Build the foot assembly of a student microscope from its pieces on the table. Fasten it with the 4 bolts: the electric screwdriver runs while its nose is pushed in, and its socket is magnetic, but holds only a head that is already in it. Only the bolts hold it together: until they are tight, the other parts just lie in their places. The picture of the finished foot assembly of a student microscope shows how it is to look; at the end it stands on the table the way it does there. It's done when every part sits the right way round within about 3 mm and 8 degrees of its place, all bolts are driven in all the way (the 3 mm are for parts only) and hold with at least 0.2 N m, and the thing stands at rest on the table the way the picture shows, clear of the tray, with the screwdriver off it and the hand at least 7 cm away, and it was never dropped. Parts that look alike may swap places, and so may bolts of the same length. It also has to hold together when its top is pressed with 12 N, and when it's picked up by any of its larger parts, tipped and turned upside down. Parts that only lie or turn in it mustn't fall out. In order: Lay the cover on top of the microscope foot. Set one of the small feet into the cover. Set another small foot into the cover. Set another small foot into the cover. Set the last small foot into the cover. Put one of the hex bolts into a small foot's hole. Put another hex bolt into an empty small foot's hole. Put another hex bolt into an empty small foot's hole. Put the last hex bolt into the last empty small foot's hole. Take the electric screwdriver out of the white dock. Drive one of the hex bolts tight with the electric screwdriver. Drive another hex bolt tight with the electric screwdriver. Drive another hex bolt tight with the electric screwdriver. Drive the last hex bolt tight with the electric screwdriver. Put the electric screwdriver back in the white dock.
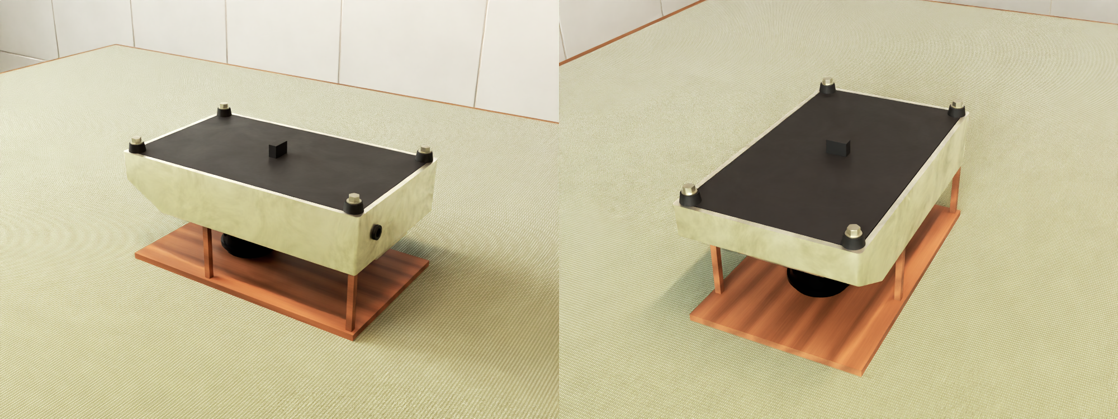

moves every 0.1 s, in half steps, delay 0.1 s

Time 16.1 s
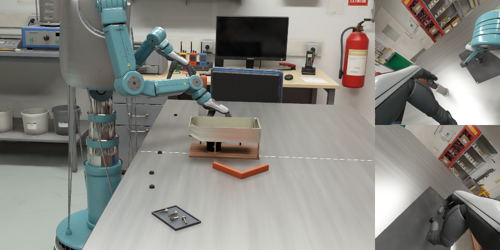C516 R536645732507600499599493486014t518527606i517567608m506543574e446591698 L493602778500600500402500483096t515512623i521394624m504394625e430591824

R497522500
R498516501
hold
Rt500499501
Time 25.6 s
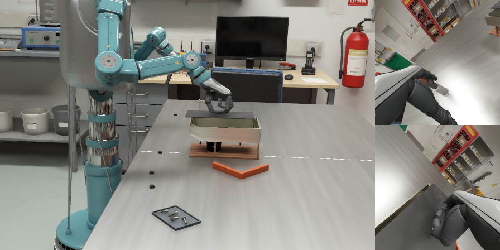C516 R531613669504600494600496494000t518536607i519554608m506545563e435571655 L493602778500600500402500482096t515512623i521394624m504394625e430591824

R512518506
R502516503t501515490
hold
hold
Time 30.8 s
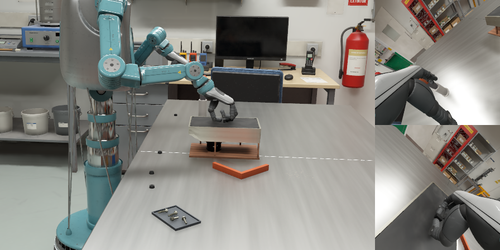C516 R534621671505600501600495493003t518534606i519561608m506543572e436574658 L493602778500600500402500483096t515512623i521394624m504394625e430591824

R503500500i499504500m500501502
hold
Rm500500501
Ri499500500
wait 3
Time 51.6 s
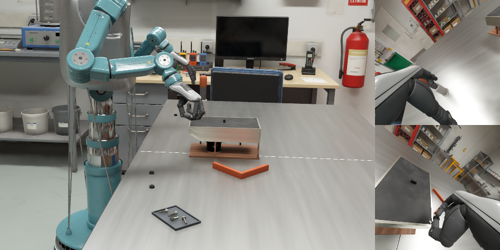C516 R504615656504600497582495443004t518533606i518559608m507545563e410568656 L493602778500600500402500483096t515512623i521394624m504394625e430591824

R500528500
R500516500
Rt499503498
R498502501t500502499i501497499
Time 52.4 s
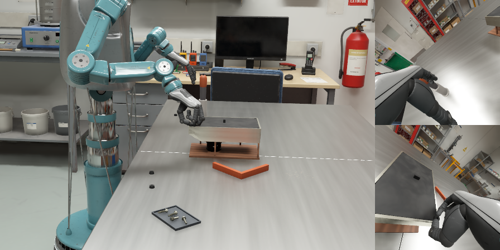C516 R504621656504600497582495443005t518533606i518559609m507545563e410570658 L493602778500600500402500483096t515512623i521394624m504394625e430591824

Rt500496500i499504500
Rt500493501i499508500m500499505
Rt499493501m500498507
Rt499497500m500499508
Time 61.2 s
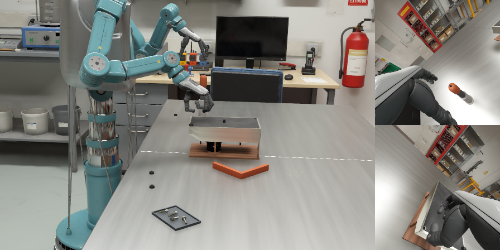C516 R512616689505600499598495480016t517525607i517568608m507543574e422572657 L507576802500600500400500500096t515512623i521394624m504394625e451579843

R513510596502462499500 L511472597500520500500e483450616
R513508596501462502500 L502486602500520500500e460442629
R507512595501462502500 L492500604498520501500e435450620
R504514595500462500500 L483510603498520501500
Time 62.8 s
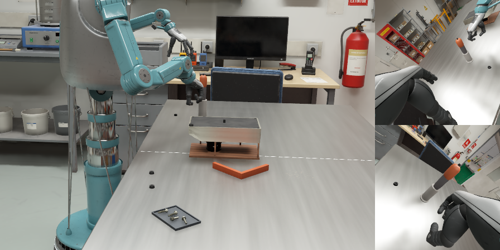C516 R510626767503600503562496578016t517525607i517568608m507543574e455585685 L491585866500600500409500542096t515512623i521394624m504394625e403555894

R462510582501462502500
R459508582500462500500
R456510581500462500500
R456514581500462500500
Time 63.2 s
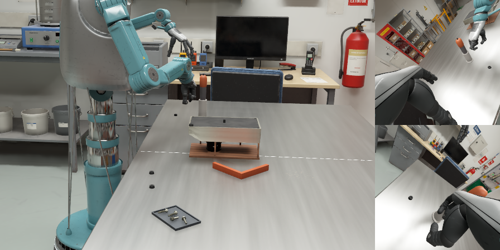C516 R502628784502600504538496592016t517525607i517568608m507543574e461585695 L491585866500600500409500542096t515512623i521394624m504394625e403555894

R457526578501464502500
R459536572503468500500
R468546547503478500500
R478546524500490500500
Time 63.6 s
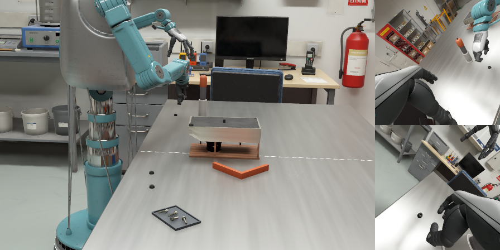C516 R493634801501600504514496599016t517525607i517568608m507543574e465585708 L491585866500600500409500542096t515512623i521394624m504394625e404555894

R490530507500496500500
R497510502
R500502500
hold
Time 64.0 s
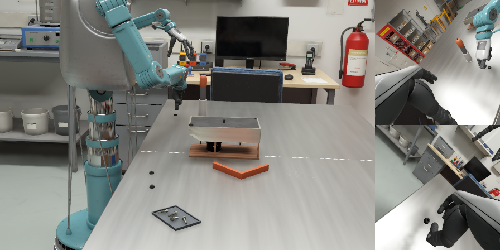C516 R491640804501600505508495600016t517525607i517568608m507543574e464585711 L491585866500600500409500542096t515512623i521394624m504394625e404555894

hold
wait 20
R500504500
R495518504
R492530506
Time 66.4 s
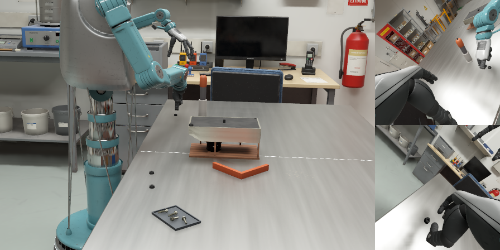C516 R491641804501600505509495600016t517525607i517568608m507543574e464585711 L491585866500600500409500542096t515512623i521394624m504394625e403555894

R492532506
R495528504
R498524504
R500520503
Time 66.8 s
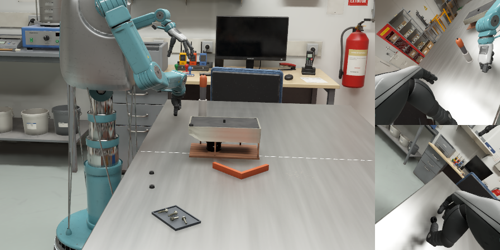C516 R489647805500600505508495600016t517525607i517568608m507543574e463586713 L491585866500600500409500542096t515512623i521394624m504394625e403555894

R500512500
hold
Ri500499500
Rt501505500i501495500
hold
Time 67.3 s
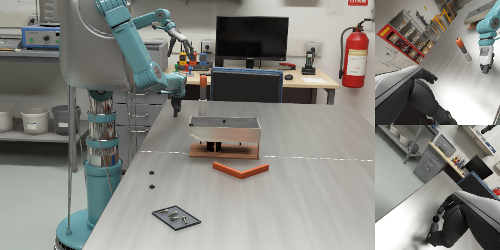C516 R489649805500600505508495600015t517525606i517567608m507543574e462586714 L491585866500600500409500542096t515512623i521394624m504394625e403555894

Ri501495500
Ri501495500
Ri500495500
Rt500502501i500495500
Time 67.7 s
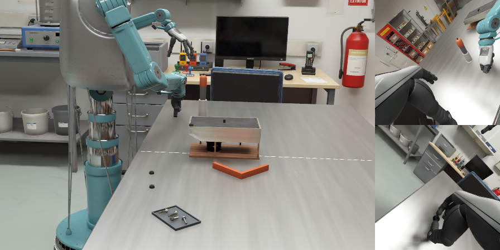C516 R489649805500600504508495600008t517530606i518561608m507543574e462586714 L491585866500600500409500542096t515512623i521394624m504394625e403555894

Rt500503501i500495500
Rt501504500i501495500
Rt500503500i500499500
Rt501502498i501498498
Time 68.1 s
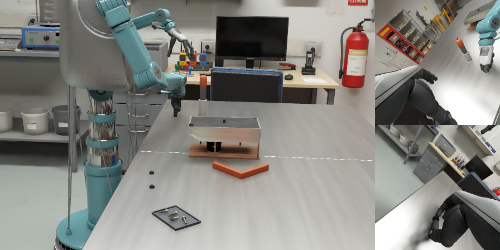C516 R489649805501600505508495600004t517531607i519557609m507543574e462586714 L491585866500600500409500542096t515512623i521394624m504394625e403555894

Rt501504498i501496497m500500497
Rt501505497i501494496
Rm500500497
Rm500500497
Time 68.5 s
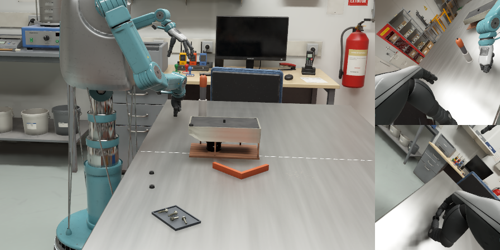C516 R489649805500600505508495600004t518532607i519558608m507543571e462586714 L491585866500600500409500542096t515512623i521394624m504394625e404555894

Rm500500497
Rm500500497
Rm500500497
Rm500500497
Rm500500497
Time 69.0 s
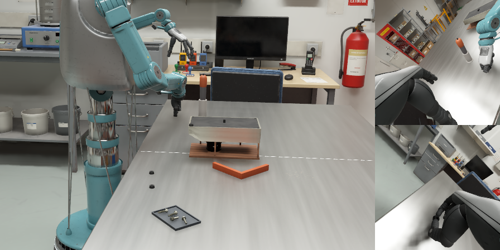C516 R489649805500600505508495600004t518532607i518558608m507543568e462586714 L491585866500600500409500542096t515512623i521394624m504394625e403555894

Rm500500497
Rm500501498
Rt500504497m500501498
hold
Rm500501499
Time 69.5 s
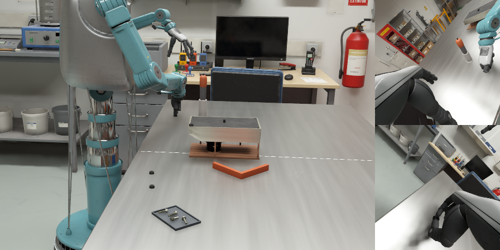C516 R489649805501600505508495600004t518532607i518558608m507544563e462586714 L491585866500600500409500542096t515512623i521394624m504394625e403555894

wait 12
Rt499504497
hold
hold
hold
hold
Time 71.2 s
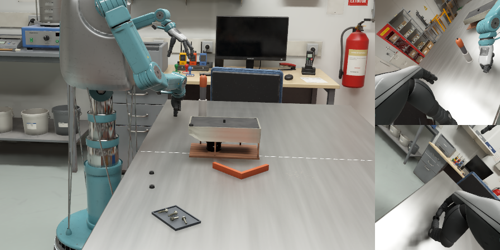C516 R489649805500600505508495600005t518532607i518558608m507545563e462586714 L491585866500600500409500542096t515512623i521394624m504394625e403555894

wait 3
R500496500
R500480500
R500462500
R500446500
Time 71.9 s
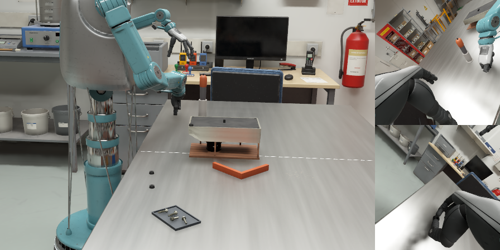C516 R489646805501600505508495600004t517533607i518558608m507545563e463586714 L491585866500600500409500542096t515512623i521394624m504394625e403555894

R498442501
R498452501
R500466500
R500482500
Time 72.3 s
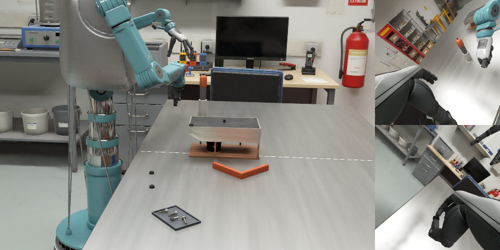C516 R489636805501600505509495600004t517533607i518558608m507545563e464585712 L491585866500600500409500542096t515512623i521394624m504394625e403555894

hold
R500500500
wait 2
B499494495
B497482486
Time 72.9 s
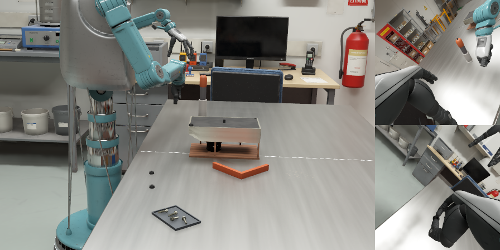C516 R489634805500600505508495600004t517533607i518558608m507545563e465585711 L491585866500600500409500542096t515512623i521394624m504394625e403555894

B495468475
B493456466
B491447459
B490442455
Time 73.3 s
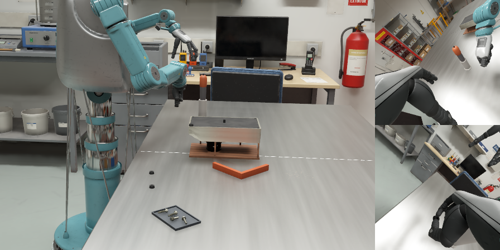C516 R492634787501600504515496599004t517533607i518558608m507545563e461585695 L498585847500600500412500548096t515512623i521394624m504394625e412555881

B490441454
B490445457
B491452462
B493462469
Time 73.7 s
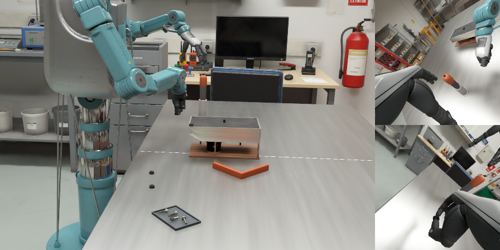C516 R493634750501600505529495596004t517533607i518558608m507545563e450585663 L507585808500600500420500560096t515512623i521394624m504394625e427555854

B496474479
L501502504 B499488490
hold
hold
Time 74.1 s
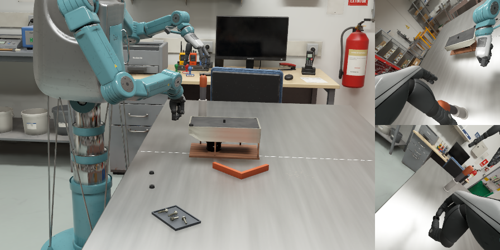C516 R491634731502600505535495593004t517533607i518558608m507545563e443585647 L510584788500600501424500565096t515512623i521394624m504394625e433555840

Rt499503498
hold
hold
hold
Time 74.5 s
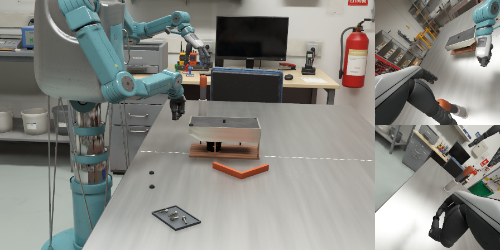C516 R492634732502600504535495594004t517533607i518558608m507545563e443585648 L510585790500600500424500565096t515512623i521394624m504394625e433555840

hold
hold
hold
hold
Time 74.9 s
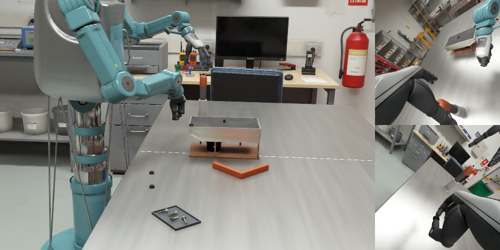C516 R492634732502600504535495594004t517533607i518558608m507545563e443585648 L510585789500600500424500565096t515512623i521394624m504394625e433555840

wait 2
R504494489500504500500
R510478467500512500500
R518464444500518500500
R527456429500524500500
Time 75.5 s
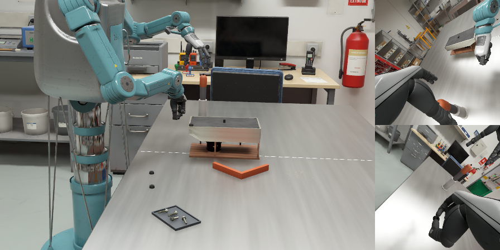C516 R493632729502600504538495592004t517533607i518558608m507545563e442585646 L510585790500600500424500565096t515512623i521394624m504394625e433555840

R533450422500528500500
R534446419500530500500
R532444417500530500500
R532446417498528501500
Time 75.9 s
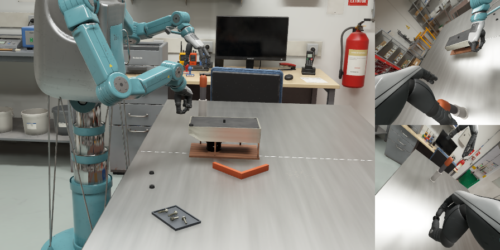C516 R499622713503600504555495583004t517533607i518558608m507545563e440584635 L510585789500600500424500565096t515512623i521394624m504394625e433555840

R532450417498528501500
R532458417500530500500
R527478429500526500500
R516514455500516500500
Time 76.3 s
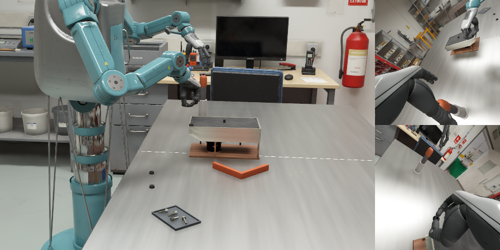C516 R505612696503600504571495570004t517533607i518558608m507545563e438581626 L510585789500600500424500565096t515512623i521394624m504394625e433555840

R509532478498508501500
R502524493
R502506499499500498500i501493496
hold
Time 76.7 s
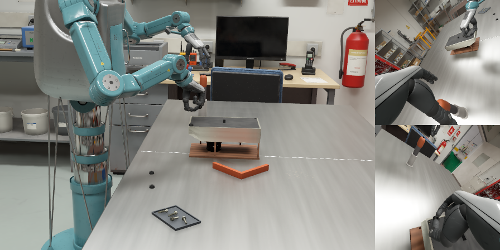C516 R508615689503600503577496564004t517533607i518558608m507545563e436581624 L510585789500600500424500565096t515512623i521394624m504394625e433555840

hold
hold
Rt500504497
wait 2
R498504501
R498516501
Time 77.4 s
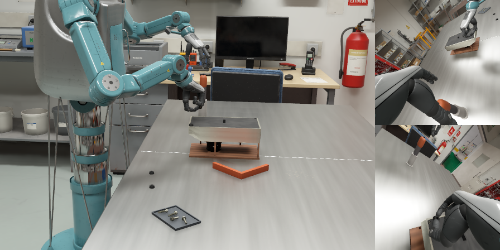C516 R508615689504600503577495564004t517533607i518558608m507545563e436581624 L510585789500600500424500565096t515512623i521394624m504394625e433555840

R498526501
R499526498
R499520498
R499512498
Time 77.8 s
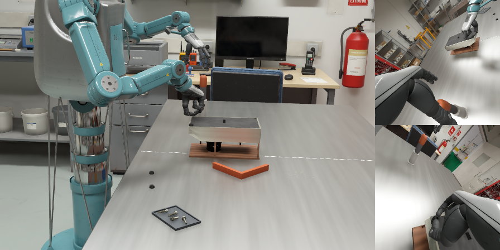C516 R507620689504600503577495564004t517533607i518558608m507545563e435582624 L510585789500600500424500565096t515512623i521394624m504394625e433555840

R500504500t500502498i501495498
Rt500501500i500499500
Rt500499500i500501500
Rt500498500i500502500
Rt500497500i500503500
Rt500497500i500503500
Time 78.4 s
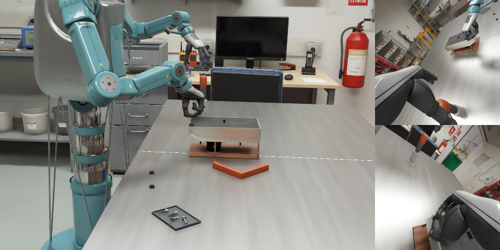C516 R507621689504600503577495564006t517532607i518560608m507545563e434582624 L510585789500600500424500565096t515512623i521394624m504394625e433555840

Rt500493501i499508500m500499503
Rt500491501i499507499m500499507
Rt500492501m500498507
Rt500494499m500499507
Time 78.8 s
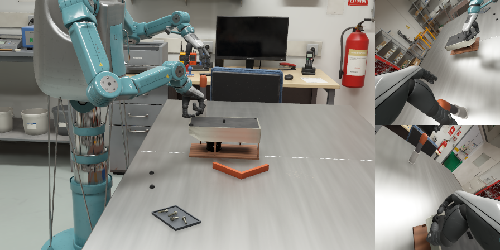C516 R507620689504600503577495564016t517524607i517567608m507544567e434582624 L510585789500600500424500565096t515512623i521394624m504394625e433555840

Rm499500505
hold
Rt501503500m500501502
Rt500505500
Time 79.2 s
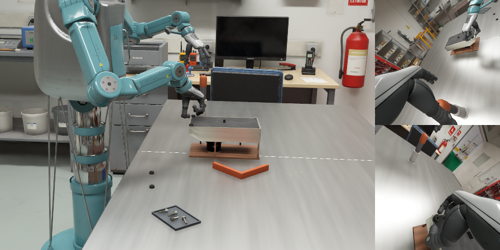C516 R507621689504600503577495564021t517520606i517568608m506543573e434582624 L510585789500600500424500565096t515512623i521394624m504394625e433555840

Rt500505500m500500501
Rt500503500
hold
hold
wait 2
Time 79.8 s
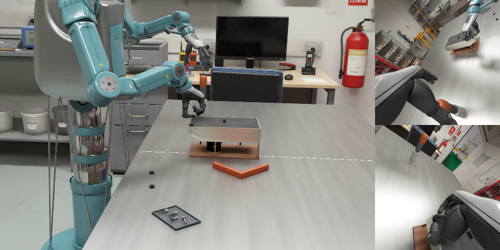C516 R507621689504600503577495564016t517526606i517568608m506544574e434582624 L510585789500600500424500565096t515512623i521394624m504394625e433555840

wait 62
R500496500
R497476492500502500500
R494452482500506500500
R482456453500518500500
R466476423501530502500
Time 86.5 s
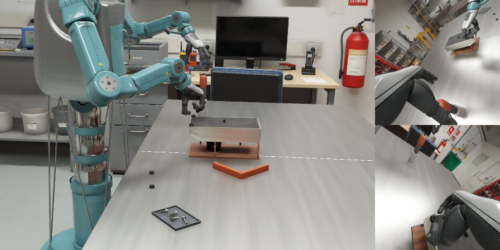C516 R507616688504600503578495563016t517526606i517568608m506544574e434581622 L510585789500600500424500565096t515512623i521394624m504394625e433555840

R456492406501536502500
R453498402500538500500
R453500402498538501500
R455502401498538501500
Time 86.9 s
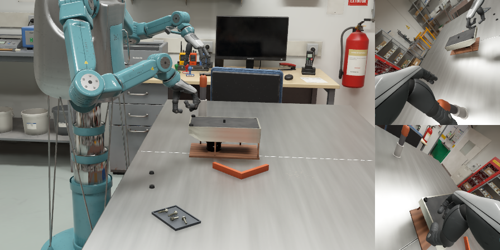C516 R499612670504600503590495542016t517526606i517568608m506544574e420579612 L510585789500600500424500565096t515512623i521394624m504394625e433555840

R456500400500538500500
R455500398500538500500
R454506400498536501500
R453514402498536501500
